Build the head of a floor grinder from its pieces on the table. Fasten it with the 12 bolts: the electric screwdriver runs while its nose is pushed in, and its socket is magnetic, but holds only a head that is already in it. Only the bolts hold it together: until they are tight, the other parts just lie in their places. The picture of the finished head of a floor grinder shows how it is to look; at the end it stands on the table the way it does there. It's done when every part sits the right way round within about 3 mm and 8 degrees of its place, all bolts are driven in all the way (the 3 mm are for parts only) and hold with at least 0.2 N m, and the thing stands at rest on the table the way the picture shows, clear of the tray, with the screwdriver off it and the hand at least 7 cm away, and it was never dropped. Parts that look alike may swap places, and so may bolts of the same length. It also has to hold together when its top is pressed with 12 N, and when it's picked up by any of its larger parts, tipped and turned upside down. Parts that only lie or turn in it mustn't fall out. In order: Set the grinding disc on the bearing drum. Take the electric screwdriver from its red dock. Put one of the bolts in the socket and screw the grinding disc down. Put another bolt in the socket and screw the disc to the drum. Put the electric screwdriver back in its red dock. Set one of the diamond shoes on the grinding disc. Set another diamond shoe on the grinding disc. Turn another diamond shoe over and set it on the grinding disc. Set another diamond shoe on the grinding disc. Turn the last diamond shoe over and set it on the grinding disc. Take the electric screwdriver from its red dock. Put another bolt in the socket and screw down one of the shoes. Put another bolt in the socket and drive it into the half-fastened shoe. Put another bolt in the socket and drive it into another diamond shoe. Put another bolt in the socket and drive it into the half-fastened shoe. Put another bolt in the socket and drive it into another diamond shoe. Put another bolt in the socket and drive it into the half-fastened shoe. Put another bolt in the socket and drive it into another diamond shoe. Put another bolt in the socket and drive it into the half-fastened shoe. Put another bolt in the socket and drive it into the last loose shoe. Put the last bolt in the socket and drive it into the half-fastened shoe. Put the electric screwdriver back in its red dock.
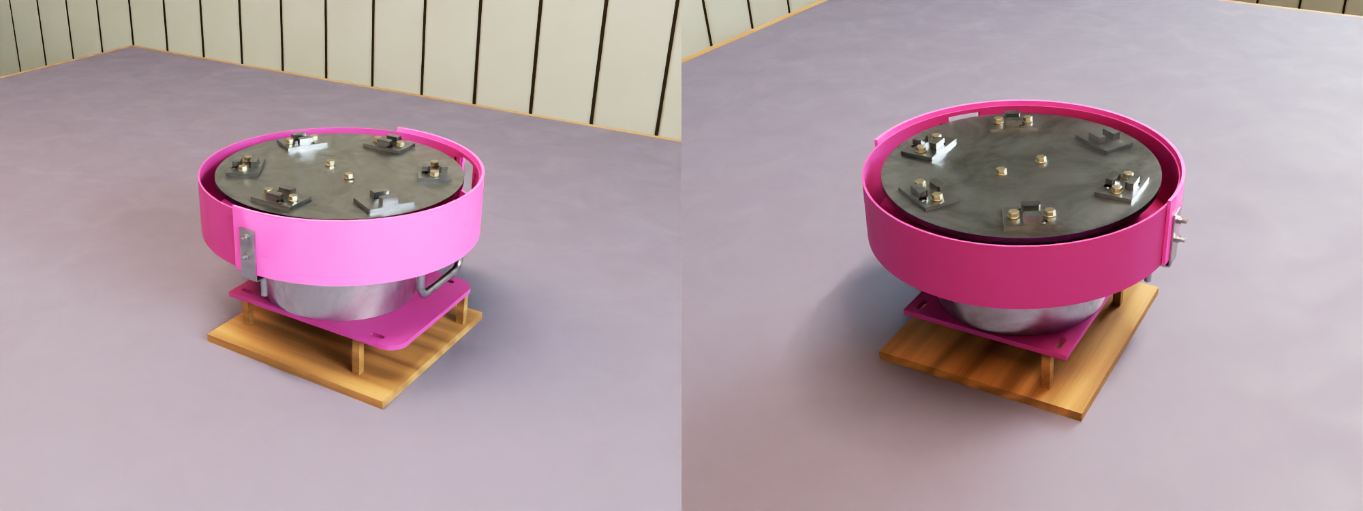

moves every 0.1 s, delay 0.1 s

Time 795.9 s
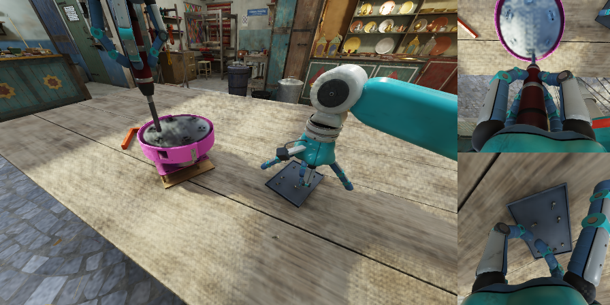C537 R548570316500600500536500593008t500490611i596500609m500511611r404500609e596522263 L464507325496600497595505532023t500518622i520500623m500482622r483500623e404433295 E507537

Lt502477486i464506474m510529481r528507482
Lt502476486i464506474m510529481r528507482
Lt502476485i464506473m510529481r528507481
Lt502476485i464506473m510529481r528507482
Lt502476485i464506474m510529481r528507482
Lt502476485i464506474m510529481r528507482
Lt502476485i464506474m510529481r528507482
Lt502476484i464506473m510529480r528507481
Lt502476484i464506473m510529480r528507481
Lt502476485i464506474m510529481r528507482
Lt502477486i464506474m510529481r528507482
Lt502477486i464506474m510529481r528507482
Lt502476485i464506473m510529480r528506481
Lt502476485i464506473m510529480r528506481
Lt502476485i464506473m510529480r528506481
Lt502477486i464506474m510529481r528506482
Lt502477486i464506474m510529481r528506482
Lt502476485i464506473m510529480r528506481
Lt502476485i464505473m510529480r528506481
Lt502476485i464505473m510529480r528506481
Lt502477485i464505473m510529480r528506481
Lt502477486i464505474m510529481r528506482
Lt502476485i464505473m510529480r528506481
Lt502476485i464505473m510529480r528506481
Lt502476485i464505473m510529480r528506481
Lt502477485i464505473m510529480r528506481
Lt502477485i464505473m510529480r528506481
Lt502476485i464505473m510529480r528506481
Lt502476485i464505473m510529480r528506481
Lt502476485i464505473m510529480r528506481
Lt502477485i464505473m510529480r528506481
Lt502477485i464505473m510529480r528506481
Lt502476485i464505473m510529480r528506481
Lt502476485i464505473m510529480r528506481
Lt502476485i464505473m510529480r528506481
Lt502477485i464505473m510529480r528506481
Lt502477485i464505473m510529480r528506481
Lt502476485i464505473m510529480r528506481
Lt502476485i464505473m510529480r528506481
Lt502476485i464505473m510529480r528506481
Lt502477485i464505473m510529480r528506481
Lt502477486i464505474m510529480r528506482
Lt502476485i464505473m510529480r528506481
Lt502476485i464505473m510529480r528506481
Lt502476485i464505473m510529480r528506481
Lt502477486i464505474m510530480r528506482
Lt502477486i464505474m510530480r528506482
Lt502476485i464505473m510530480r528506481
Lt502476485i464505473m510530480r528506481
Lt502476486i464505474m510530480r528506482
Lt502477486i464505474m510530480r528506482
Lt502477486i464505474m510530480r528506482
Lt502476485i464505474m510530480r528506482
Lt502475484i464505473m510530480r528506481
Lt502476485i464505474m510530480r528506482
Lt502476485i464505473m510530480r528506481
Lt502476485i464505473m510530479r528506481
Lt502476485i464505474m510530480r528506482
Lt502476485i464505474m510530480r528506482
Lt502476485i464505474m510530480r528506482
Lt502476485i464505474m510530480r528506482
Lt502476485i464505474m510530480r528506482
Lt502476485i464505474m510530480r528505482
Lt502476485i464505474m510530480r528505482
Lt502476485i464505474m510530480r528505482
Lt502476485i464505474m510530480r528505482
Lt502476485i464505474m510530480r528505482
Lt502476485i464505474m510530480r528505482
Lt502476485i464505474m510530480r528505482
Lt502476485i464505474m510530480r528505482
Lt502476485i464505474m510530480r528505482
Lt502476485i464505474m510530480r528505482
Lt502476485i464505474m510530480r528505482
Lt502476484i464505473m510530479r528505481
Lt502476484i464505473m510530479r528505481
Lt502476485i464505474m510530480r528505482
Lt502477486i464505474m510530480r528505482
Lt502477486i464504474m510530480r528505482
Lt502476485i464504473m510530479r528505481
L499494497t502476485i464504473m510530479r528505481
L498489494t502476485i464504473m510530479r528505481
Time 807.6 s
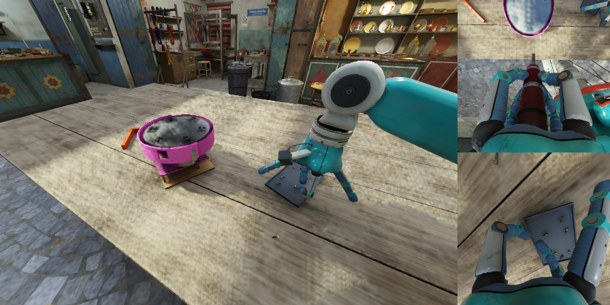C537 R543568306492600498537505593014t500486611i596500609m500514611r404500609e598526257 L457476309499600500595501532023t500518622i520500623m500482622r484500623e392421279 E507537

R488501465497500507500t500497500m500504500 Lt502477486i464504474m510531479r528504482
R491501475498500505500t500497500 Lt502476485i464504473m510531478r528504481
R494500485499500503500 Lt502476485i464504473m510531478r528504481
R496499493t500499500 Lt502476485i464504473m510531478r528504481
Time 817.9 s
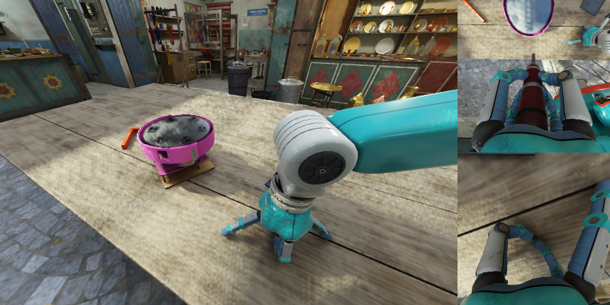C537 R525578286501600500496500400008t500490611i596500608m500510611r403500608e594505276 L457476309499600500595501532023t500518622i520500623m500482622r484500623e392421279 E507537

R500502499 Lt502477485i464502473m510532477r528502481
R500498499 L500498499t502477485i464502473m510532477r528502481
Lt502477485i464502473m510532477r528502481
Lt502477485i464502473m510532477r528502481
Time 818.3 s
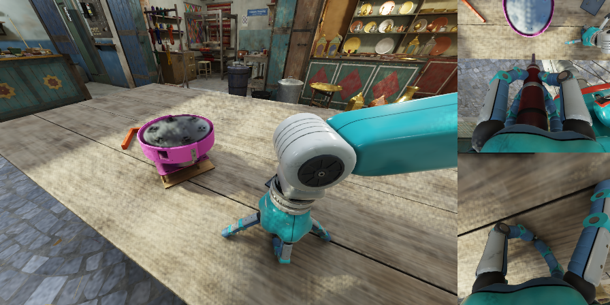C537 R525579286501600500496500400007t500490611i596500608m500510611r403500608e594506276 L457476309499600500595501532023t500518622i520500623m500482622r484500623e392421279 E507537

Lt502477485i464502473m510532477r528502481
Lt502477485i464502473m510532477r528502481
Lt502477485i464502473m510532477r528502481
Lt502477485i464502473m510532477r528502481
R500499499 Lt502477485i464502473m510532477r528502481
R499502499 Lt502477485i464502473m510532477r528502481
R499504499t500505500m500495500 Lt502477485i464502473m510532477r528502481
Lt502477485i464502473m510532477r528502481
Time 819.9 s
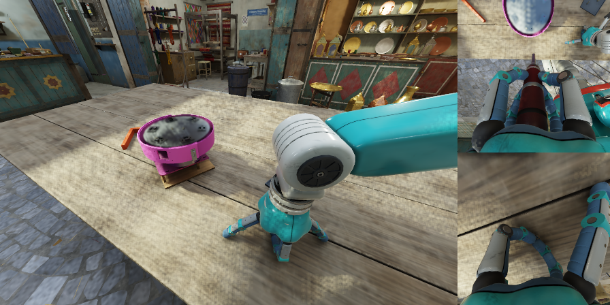C537 R524579286501600500496500400000t500494610i592500611m500506610r407500611e593506276 L457476309499600500595501532023t500518622i520500623m500482622r484500623e392421279 E507537

R501483498t500504497i495500504m500494496r505500504 Lt502477486i464502473m510532477r528502481
R501489499t500505497i494500504m500493495r506500504 Lt502477486i464502473m510532477r528502481
Rt500505496i494500504m500492494r506500504 Lt502477486i464502473m510532477r528502481
R500498500t500506496i494500503m500491494r506500504 Lt502477486i464502473m510532477r528502481
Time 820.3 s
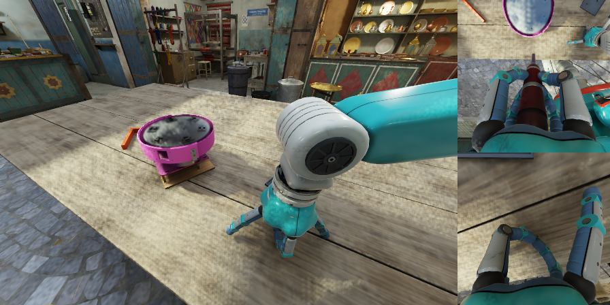C537 R525574286501600500496500400000t500495610i587500616m500506610r413500615e595503277 L457476309499600500595501532023t500518622i520500623m500482622r484500623e392421279 E507537

Rt500506495i494500503m500490493r506500503 Lt502477486i464502473m510532477r528502481
Rt500507495i494500503m500490492r506500503 Lt502477486i464502473m510532477r528502481
Ri495500503r505500503 Lt502477486i464502473m510532477r528502481
Ri496500502r505500503 Lt502477486i464502473m510532477r528502481
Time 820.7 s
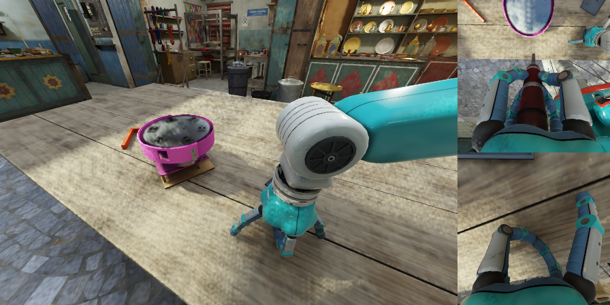C537 R525574286501600500496500400000t500495610i580500620m500506610r420500619e595503277 L457476309499600500595501532023t500518622i520500623m500482622r484500623e392421279 E507537

Ri497500502 Lt502477486i464502473m510532477r528502481
Lt502477486i464502473m510532477r528502481
Ri498500501 Lt502477486i464502473m510532477r528502481
Lt502477486i464502473m510532477r528502481
R500498499 Lt502477486i464502473m510532477r528502481
Lt502477486i464502473m510532477r528502481
Lt502477486i464502473m510532477r528502481
Lt502477486i464502473m510532477r528502481
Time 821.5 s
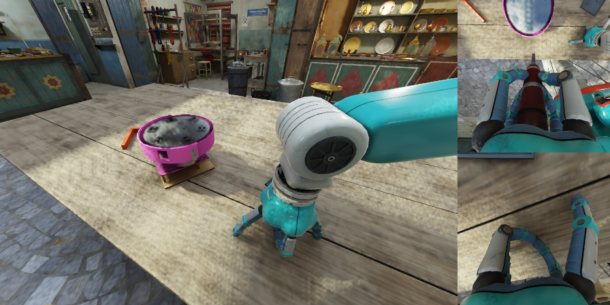C537 R525574286501600500496500400000t500495610i575500622m500506610r424500622e594503277 L457476309499600500595501532023t500518622i520500623m500482622r484500623e392421279 E507537

Lt502477486i464502473m510532477r528502481
Lt502477486i464502473m510532477r528502481
Lt502477486i463502473m510532477r528502481
Lt502477486i463502473m510532477r528502481
Lt502477486i464501473m510532477r528502481
Lt502477486i464501473m510532477r528502481
Lt502477486i463501473m510532477r528502481
Lt502477486i463501473m510532477r528502481
Lt502477486i463501473m510532477r528502481
Lt502477486i463501473m510532477r528502481
Rt500507494 Lt502477486i463501473m510532477r528502481
Lt502477486i463501473m510532477r528502481
Lt502477486i463501473m510532477r528502481
Lt502477486i463501473m510532477r528502481
Lt502477486i463501473m510532477r528502481
Rm500490492 Lt502477486i463501473m510532477r528502481
Lt502477486i463501473m510532477r528502481
Lt502477486i463501473m510532477r528502481
Lt502477486i463501473m510532477r528502481
Lt502477486i463501473m510532477r528501481
Lt502477486i463501473m510532477r528501481
Lt502477486i463501473m510532477r528501481
Lt502477486i463501473m510532477r528501481
Lt502477486i463501473m510532477r528501481
Lt502477486i463501473m510532477r528501481
Lt502477486i463501473m510532477r528501481
Lt502477486i463501473m510532477r528501481
Lt502477486i463501473m510532477r528501481
Lt502477486i463501473m510532477r528501481
Lt502477486i463501473m510532477r528501481
Lt502477486i463501473m510532477r528501481
Lt502477486i463501473m510532477r528501481
Lt502477486i463501473m510532477r528501481
Lt502477486i463501473m510532477r528501481
Lt502477486i463501473m510532477r528501481
Lt502477486i463501473m510532477r528501481
Lt502477486i463501473m510532477r528501481
Lt502477486i463501473m510532477r528501481
R500495500500503500500 L501498499500501499500t502477486i463501473m510532477r528501481
R500491500500508500500 L503500499t502477486i463501473m510532477r528501481
R500488501500519500500 L505503498500503497500t502477486i463501473m510532477r528501481
R501487502500531500500 L507505498500504496500t502477486i463501473m510532477r528501481
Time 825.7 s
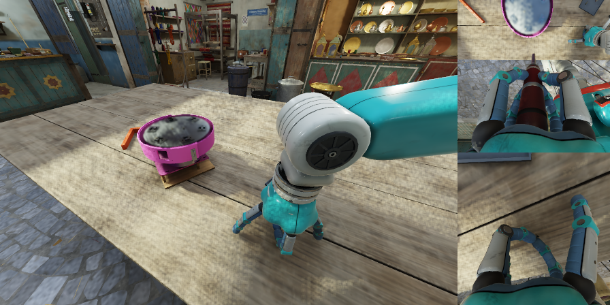C537 R525573286501600500490500400000t500495610i575500622m500506610r424500622e595503277 L458476309500600500595500531023t500518622i520500623m500482622r484500623e392421279 E507537

R501489503500542500500 L508506498500505495500t502477486i463501473m510532477r528501481
R501492504500550500500 L509507497501505494500t502477486i463501473m510532477r528501481
R501494504500554500500 L510508497501505494500t502477486i463501473m510532477r528501481
R501494504500555499500 L510508498500505495500t502477486i463501473m510532477r528501481
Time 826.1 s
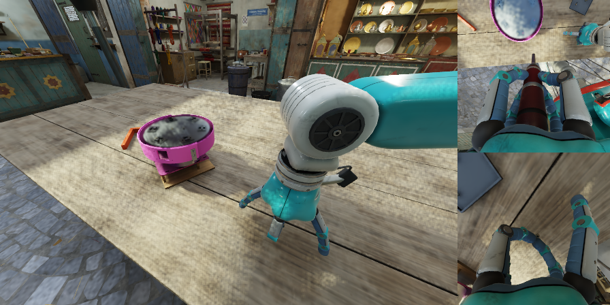C537 R525569288500600500435500424000t500495610i575500622m500506610r424500622e596507275 L462480308508600500597493524023t500518622i520500623m500482622r484500623e391423280 E507537

R501493504500554499500 L510508499500506495500t502477486i463501473m510533477r528501481
R501493504501554500500 L510509499501506494500t502477486i463501473m510533477r528501481
R501493504501555500500 L510508499501506494500t502477486i463501472m510533476r528501481
R501493504500555500500 L509507499501505494500t502477486i463501472m510533476r528501481
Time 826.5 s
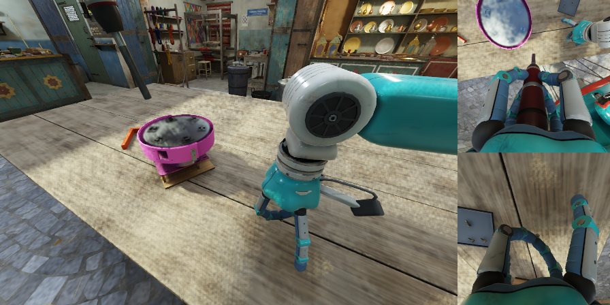C537 R526566290500600500400500496000t500495610i575500622m500506610r424500622e596513271 L467485308516599499598485516023t500518622i520500623m500482622r484500623e391426282 E507537

R501494505500554500500 L509508499501505494500t502477486m510533476r528501481
R502495505500555500500e496511493 L509509498501505494500t502477486i463501473m510533477r528501481
R502494504500555500500e499502499 L510509497502505495500t502477487i463501473m510533477r528501482
R502493504500554500500e500498501 L511509497502505495500t502477486m510533476r528501481
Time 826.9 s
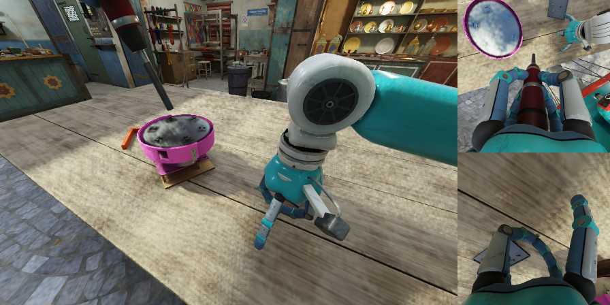C537 R527564292500600499431500572000t500495610i575500622m500506610r424500622e594519267 L471490308525597499597476507023t500518622i520500623m500482622r484500623e390429284 E507537

R501492505500551501500e502495502 L511509498502506494500t502477486m510533476r528501481
R501492505500546503500 L510509498501506494500t502477486i463501473m510532477r528501481
R501491506499534507500 L509509498502505494500t502477486i463501473m510532477r528501481
R502491506498522511500 L509509498502505494500t502477486i463501473m510533477r528501481
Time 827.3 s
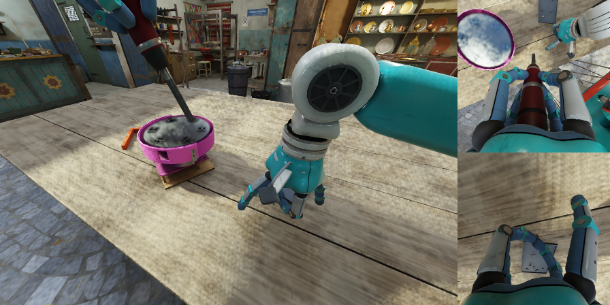C537 R527562294498600500500500600000t500495610i575500622m500506610r424500622e594519266 L476495307532595498595468499023t500518622i520500623m500482622r484500623e390433286 E507537

R503491507499512515500e517505488 L510509498502505494500t502477486i463501473m510533477r528501481
R503491507500504517500 L510509498502505495500t502477486m510533476r528501481
R504490507500500518500 L510509497502505495500t502477486m510533476r528501481
R505490507500499519500 L510508498502505494500t502477486m510533476r528501481e502505504
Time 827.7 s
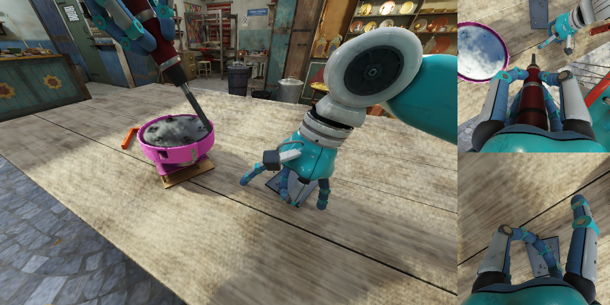C537 R528559298477597500521505598000t500495610i575500622m500506610r424500622e600522261 L480500306540592498591460490023t500518622i520500623m500482622r484500623e390437289 E507537

R505490506501500519500 L509508498502505494500t502477486m510533476r528501481
R505490506501500519500 L509508497503505494500t502477486m510533476r528501481
R504490506500500519500 L509509497503504494500t502477486m510533476r528501481
R504491506500500519500 L509509499503504495500t502477486m510533476r528501481
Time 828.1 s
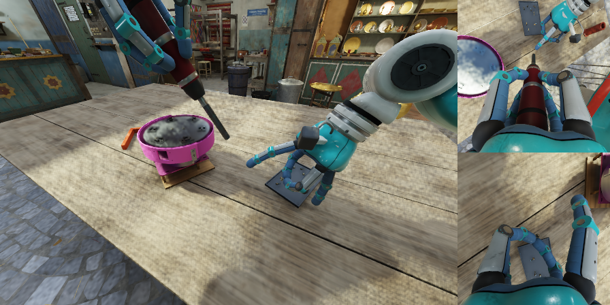C537 R529555301450586500519510598000t500495610i575500622m500506610r424500622e607525253 L485505306548588498586452482023t500518622i520500623m500482622r484500623e391440291 E507537

R504491506500500518500 L510510499503505495500t502477486m510533476r528501481
R504491506500500518500 L512511498503505494500t502477486m510533476r528501481
R502491506500500518500 L516513497502503495500t502477486m510533476r528501481
R501492505501500516500 L521514497502502497500t502477486m510533476r528501481
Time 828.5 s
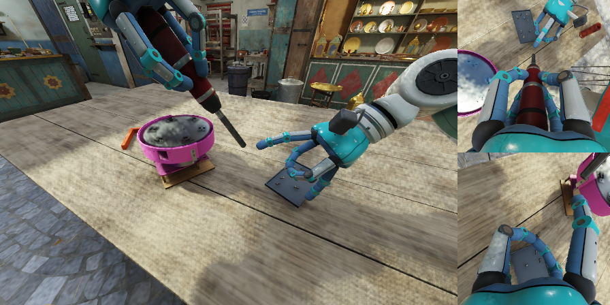C537 R530551304428569500515515598000t500495610i575500622m500506610r424500622e610528246 L490510305555583498580446474023t500518622i520500623m500482622r484500623e392445293 E507537

R502494503501500512500 L525512498501502498500t502477486m510533476r528501481
R501496501500500508500 L527510498t502477486m510533476r528501481
R500497500 L524505500t502477486m510533476r528501481
L519500501t502477486m510533476r528501481
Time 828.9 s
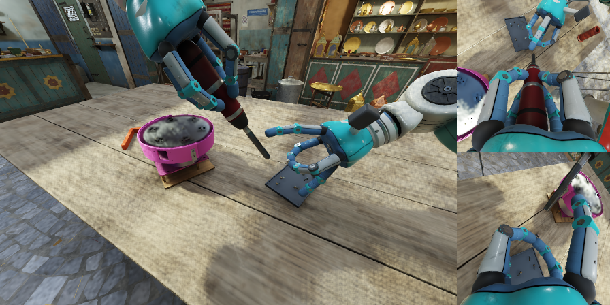C537 R531548306416554501512517598000t500495610i575500622m500506610r424500622e608531242 L501517305558582497578444471023t500518622i520500623m500482622r484500623e402449299 E507537

R500498499 L514498501t502477486m510533476r528501481
L509497501t502477486m510533476r528501481
Lt502477486m510533476r528501481
Lt502477486m510533476
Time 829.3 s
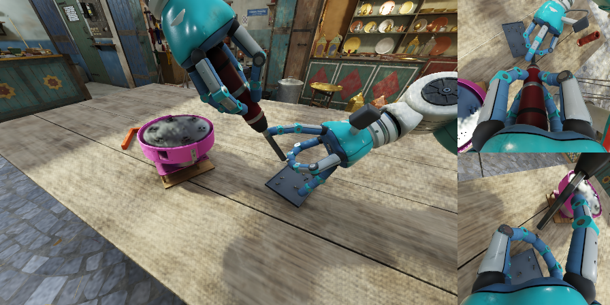C537 R531548306415553501512518598000t500495610i575500622m500506610r424500622e608531242 L507518306558582497578444471023t500518622i520500623m500482622r484500623e408450302 E507537

Lt502477486m510533476
Lt502477486m510533476
Lt502477486m510533476
Lt502477486m510533476
Lt502477486m510533476
Lt502477486m510533476
Lt502477486m510533476
Lt502477486m510533476
Lt502477486m510533476
Lt502477486m510533476
Lt502477486m510533476
Lt502477486m510533476
Lt502477486m510533476
L501498499t502477486m510533476
L502499499t502477486m510533476e504497500
L503500499t502477486m510533476
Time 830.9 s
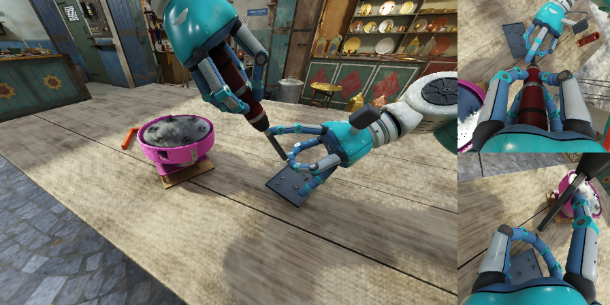C537 R531548306416554501512518598000t500495610i575500622m500506610r424500622e608531242 L508518306558581498578444471023t500518622i520500623m500482622r484500623e409450302 E507537

L503501499t502477486m510533476
R500497500 L502501498t502477486m510533476
L501500498t502477486m510533476
L501499498t502477486m510533476
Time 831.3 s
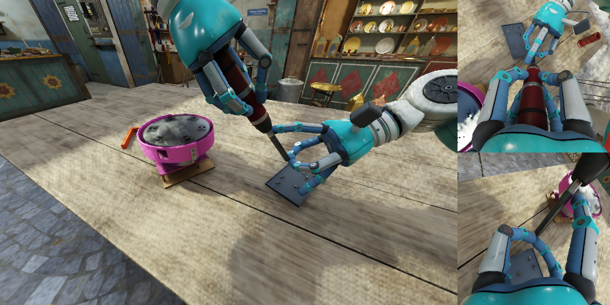C537 R531548306416554501512518598000t500495610i575500622m500506610r424500622e609531242 L509519306558581498578444471023t500518622i520500623m500482622r484500623e411449303 E507537

L501499499t502477486m510533476
L501498500t502477486m510533476
L501498501t502477486m510533476
Lt502477486i463500472m510533476
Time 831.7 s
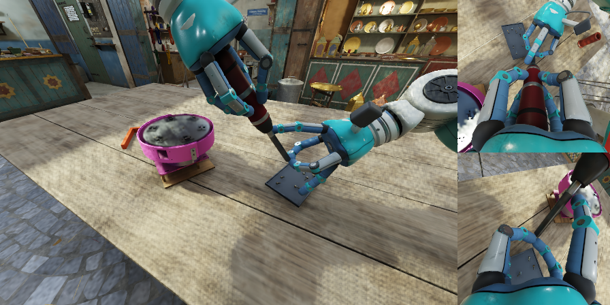C537 R531548306416554501512518598000t500495610i575500622m500506610r424500622e609531242 L509519306558582498578444471023t500518622i520500623m500482622r484500623e411449303 E507537

L501498499t502477486m510533476
Lt502477486m510533476
Lt502478487m510533477
Lt502478486m510533476
Lt502477486m510533476
Lt502477486m510533476
Lt502478487m510533477
Lt502478487m510533477
Lt502478486m510533476
Lt502478486m510533476
Lt502478487m510533477
Lt502478487m510533477
L500498499499499500500t502478487m510533477
L500498499496494500500t502478486m510533476
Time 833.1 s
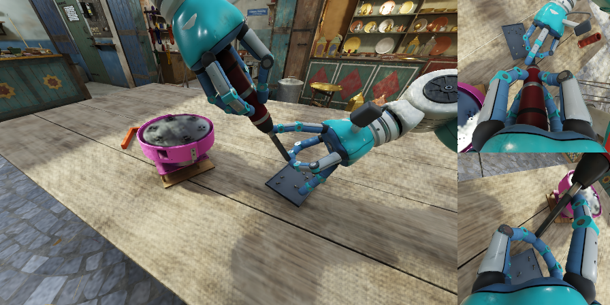C537 R531548306416554501512518598000t500495610i575500622m500506610r424500622e609531242 L510519306558582498578444471023t500518622i520500623m500482622r484500623e411449303 E507537

L500498500492489500500t502478486m510533476
L500497500486481500500t502478487m510533477
L500497500481475500500t502478487m510533477
L500497500479473500500t502478486m510533476
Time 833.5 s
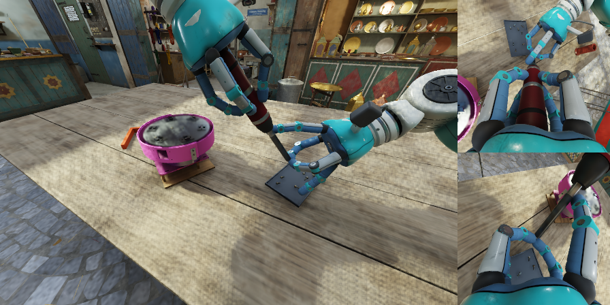C537 R531548306416554501512518598000t500495610i575500622m500506610r424500622e608531242 L510519306558581497581442493023t500518622i520500623m500482622r484500623e411449303 E507537

L500498500478472500500t502478486m510533476
L500498499478472500500t502478486m510533476e501495499
L499497499479473500500t502478487m510533477
L500497500480474501500t502478487m510533477
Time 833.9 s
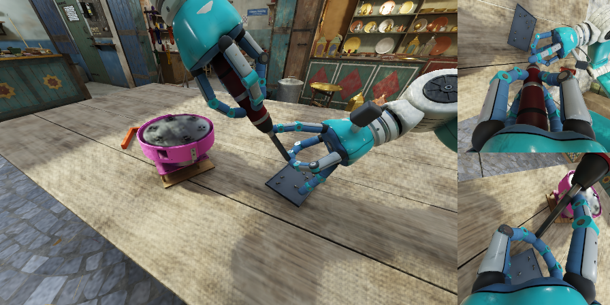C537 R531548306416554501512518598000t500495610i575500622m500506610r424500622e609531242 L510519306559580495573449545023t500518622i520500623m500482622r484500623e411448303 E507537

L500498500484479501500t502478486m510533476
L501498499496494500500t502478486m510533476
L500497499503504500500t502478486m510533476
L500497499499499500500t502478487m510533477
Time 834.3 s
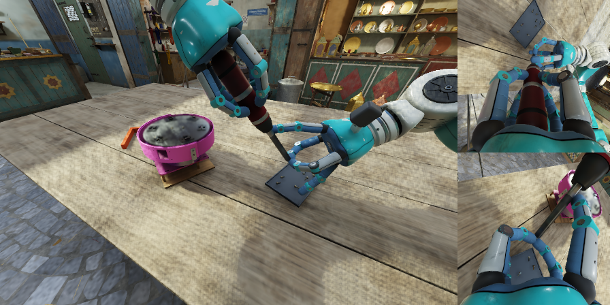C537 R531548306416554501512518598000t500495610i575500622m500506611r424500622e608531242 L510518307560580495558461572023t500518622i520500623m500482622r484500623e412447302 E507537

L500497500495493500500t502478487m510533477r528500482
L500497499498497500500t502478486m510533476
Rt500506495 L500498499503503500500t502478486m510533476
Lt502478486m510533476
